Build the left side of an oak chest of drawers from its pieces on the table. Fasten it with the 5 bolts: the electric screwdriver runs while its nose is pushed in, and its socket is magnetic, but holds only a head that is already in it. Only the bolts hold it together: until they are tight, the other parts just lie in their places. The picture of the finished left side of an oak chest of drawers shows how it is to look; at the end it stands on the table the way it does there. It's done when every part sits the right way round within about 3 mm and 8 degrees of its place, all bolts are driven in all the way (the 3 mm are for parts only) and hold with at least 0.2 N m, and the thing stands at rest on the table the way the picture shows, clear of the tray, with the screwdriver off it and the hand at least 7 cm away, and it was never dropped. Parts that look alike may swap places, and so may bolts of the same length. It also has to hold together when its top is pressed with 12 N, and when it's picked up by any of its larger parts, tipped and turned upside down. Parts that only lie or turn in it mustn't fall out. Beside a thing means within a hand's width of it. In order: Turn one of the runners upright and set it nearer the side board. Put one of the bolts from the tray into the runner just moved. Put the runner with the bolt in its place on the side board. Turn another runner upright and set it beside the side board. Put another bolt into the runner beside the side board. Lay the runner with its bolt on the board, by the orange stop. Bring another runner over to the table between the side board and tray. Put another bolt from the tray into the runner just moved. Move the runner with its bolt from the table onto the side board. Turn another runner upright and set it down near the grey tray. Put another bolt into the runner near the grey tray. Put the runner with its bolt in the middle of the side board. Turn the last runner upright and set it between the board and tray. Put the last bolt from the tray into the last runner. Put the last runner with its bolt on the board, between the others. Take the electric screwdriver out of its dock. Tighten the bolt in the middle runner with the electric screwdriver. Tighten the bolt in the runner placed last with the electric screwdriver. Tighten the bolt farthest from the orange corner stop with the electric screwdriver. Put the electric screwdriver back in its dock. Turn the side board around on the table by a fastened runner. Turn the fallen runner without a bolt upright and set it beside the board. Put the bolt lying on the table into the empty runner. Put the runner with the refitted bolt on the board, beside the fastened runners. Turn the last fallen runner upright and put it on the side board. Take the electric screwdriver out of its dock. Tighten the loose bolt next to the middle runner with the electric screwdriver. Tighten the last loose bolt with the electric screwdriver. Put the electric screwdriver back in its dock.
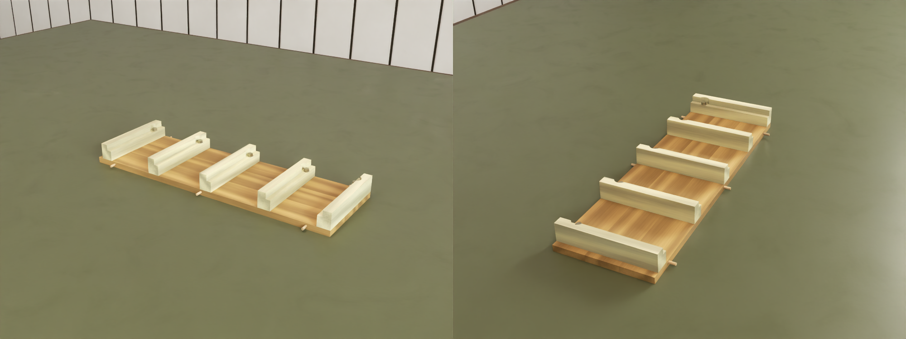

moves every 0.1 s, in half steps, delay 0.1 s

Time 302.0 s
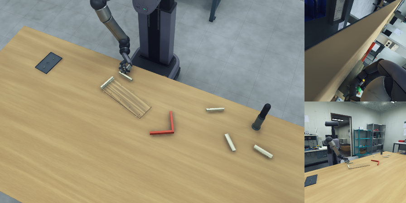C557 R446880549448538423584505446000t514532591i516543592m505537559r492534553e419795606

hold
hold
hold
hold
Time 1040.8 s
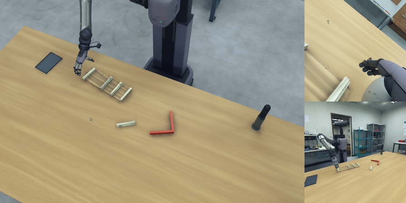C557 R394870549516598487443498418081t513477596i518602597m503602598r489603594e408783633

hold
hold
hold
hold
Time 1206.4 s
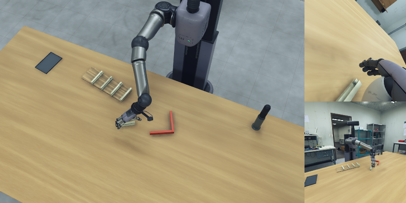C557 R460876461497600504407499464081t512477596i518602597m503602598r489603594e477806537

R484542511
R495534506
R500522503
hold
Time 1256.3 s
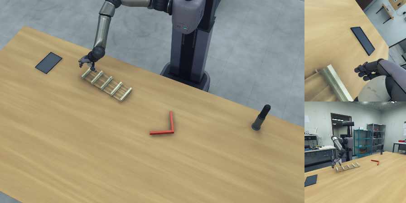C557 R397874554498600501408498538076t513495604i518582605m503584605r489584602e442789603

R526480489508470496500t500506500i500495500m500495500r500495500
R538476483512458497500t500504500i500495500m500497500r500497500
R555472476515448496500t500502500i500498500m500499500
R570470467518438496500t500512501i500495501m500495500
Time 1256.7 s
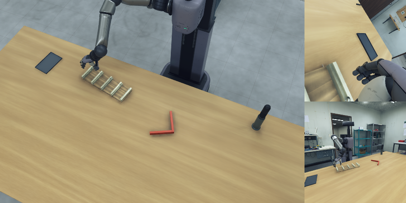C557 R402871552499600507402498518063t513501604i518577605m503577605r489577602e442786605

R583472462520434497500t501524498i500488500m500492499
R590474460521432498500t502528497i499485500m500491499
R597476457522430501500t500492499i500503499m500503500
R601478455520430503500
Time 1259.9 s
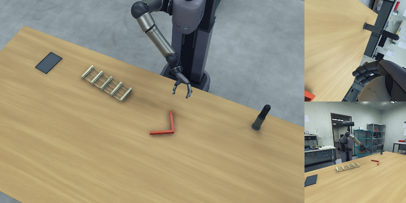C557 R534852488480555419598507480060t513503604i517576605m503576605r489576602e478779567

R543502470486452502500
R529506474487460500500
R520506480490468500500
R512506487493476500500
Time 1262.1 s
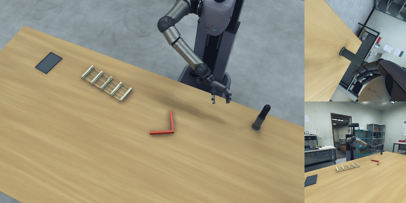C557 R591853478506547412599507511060t513503604i517576605m503576605r489576602e519795560

B477562500
B479559501
B480554501
B482548500
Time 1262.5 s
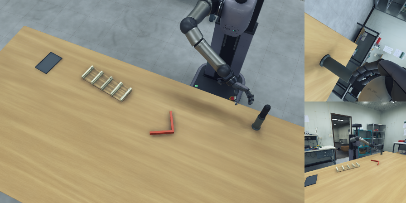C557 R619853476506547412599507511060t513503604i517576605m503576605r489576602e547795558

B485541500
B488533500
B491524501
B495514500
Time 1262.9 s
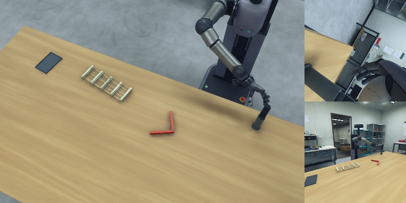C557 R635853475506547412599507511060t513503604i517576605m503576605r489576602e563795557

hold
hold
hold
hold
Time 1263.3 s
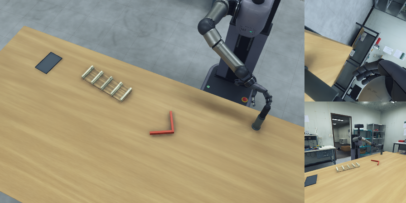C557 R635853475506547412599507511060t513503604i517576605m503576605r489576602e564795557

hold
hold
hold
hold
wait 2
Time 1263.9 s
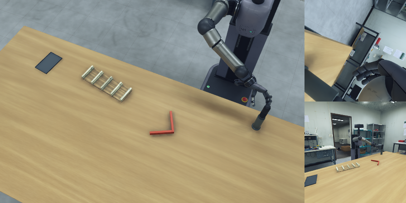C557 R636853475506547412599507511060t513503604i517576605m503576605r489576602e564795557

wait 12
R501500496
R500504483
R500508463
R500512443
R500512427
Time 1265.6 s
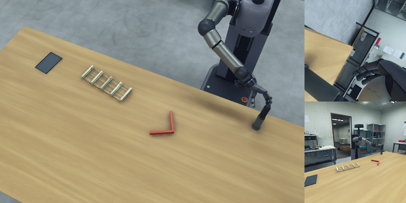C557 R635854471506547412599507511060t513503604i517576605m503576605r489576602e566798555

R501510418
R504506418
R505500426
R506498439
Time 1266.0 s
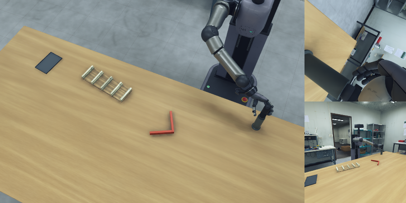C557 R636855458506547412599507511060t513503604i517576605m503576605r489576602e573807551

R505498454
R503498470
R502498484
hold
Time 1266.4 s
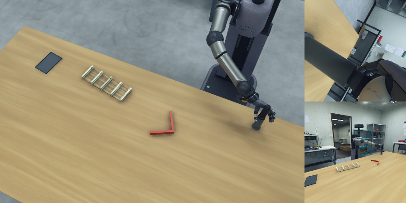C557 R636855450506547412599507511060t513503604i517576605m503576605r489576602e578811549

R501498498
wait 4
Rt500499500i500502500r500498500
Rt500494500i501507500m501504500r500486497
Rt500490500i502510500m502509501r501464482
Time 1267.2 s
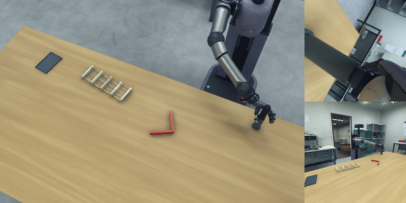C557 R636855450506547412599507511061t513502604i518577606m503576605r489575602e578811549

Rt500488499i502509499m502512500r502462466
Ri502506499m501510500r502474458
Ri501503499
Rr501499484
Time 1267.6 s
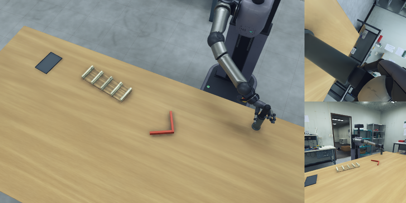C557 R636855450506547412599507511081t513490603i520587605m505588606r491534569e578811549

Rr501501486
Rr500501485
Rt500504501i500495501m500495500r500501487
Rr500500488
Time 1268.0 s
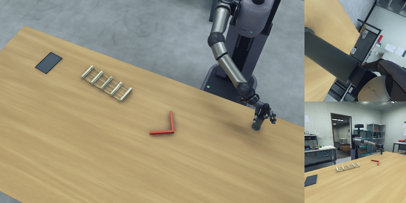C557 R636855449506547412599507511081t513491604i520586605m505587606r491533567e578811549

Ri500494501
Rt500507501i500495500m500496500
Rt500506500i500496500m500496500
Ri500496500m500496500
Rt500503500i500496500m500496500
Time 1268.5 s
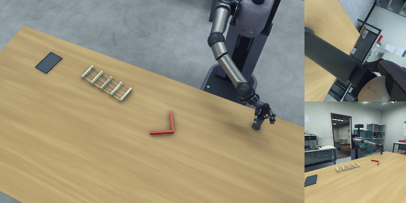C557 R636855449506547412599507510068t513499605i520579606m505581606r491533567e578811549

Rt500504500i500496500m500496500
Rt500505500i500496500m500496500
Ri500496500m500495500
Rt500504500i500496500m500495500
Rt500504500i500496500m501495500
Rt500505500i500496500m501495500
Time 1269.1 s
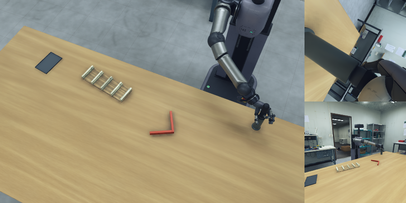C557 R636855449506547412599507510055t513505605i520572606m505574606r491533567e578811549

Rt500504500i500496500m500495500
Rt500504500i500495500m500495500
Rt500504500i500495500m500495500
Rt500504500i500495500m500495500
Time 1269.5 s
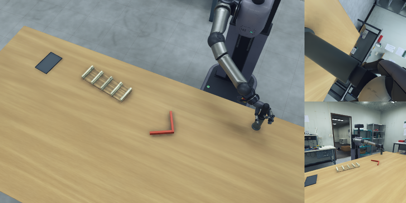C557 R636855449506547412599507511045t513510605i520567606m505568606r491533567e578811549

Rt500504500i500495500m500494500
Rt500504500i500494500m500494500
Rt500504500i500494500m500494500
Rt500504500i500494500m500494500
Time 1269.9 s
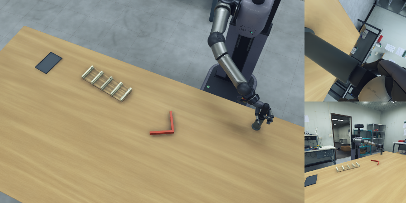C557 R636855449506547412599507511034t513515605i520560606m505561606r491533567e578811549

Rt500504500i500494500m500494500
Rt500505500i500494500m500494500
Rt500505500i500494500m500494500
Rt500505500i500494500m500494500
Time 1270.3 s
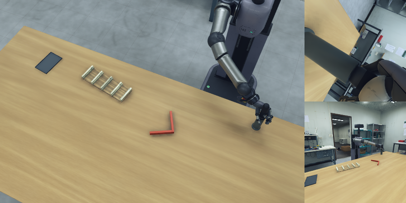C557 R636855449506547412599507511021t513520605i520553606m505554606r491533567e578811549

Rt500505500i500494500m500494500
Rt500505500i500494500m500494500
Rt500505500i500493500m500494500
Rt500506500m500494500
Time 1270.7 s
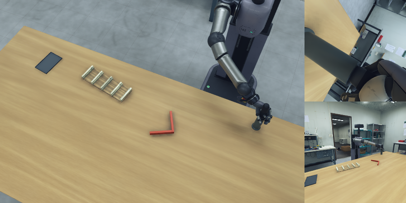C557 R636855449506547412599507511009t513525605i520547606m505546606r491533567e578811549

Rt499504500i499498499m500496499
Rt501512496i497489496m499494496
Rt503525488i495482492m499489492
Rt505534480i494479489m498486489
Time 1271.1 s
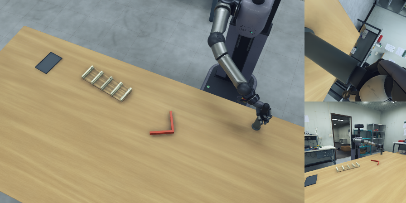C557 R636855449506547412599507510000t514534602i520543605m504538603r491533567e578811549

Rt503527484m499489492
Rt503521488i494481490m499493496
Rt503519490m500497499
Ri494482490
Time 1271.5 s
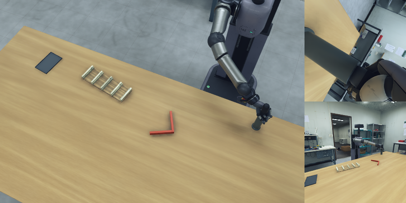C557 R636855449506547412599507510000t513539600i520541605m504531598r491533567e578811549

Rt503520489m500497498
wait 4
R501492506499500502500
R501486506499500504500
R502480504498500506500t503519490i494482490
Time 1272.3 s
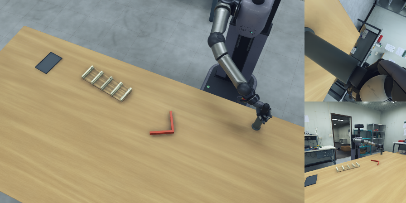C557 R636855449506546411599508510000t513539600i520541604m504531598r491533567e579811549

R503476502
R503474500498500506500
R502474497
R501464498499500504500
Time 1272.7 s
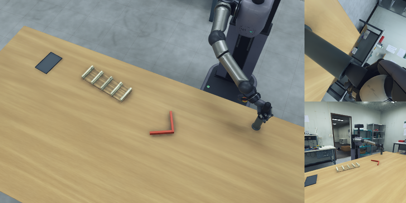C557 R636852449504545411599511510000t513539600i520541604m504531598r492533567e579807549

R500454500
R499438502
R499426502i494482489
R499416502
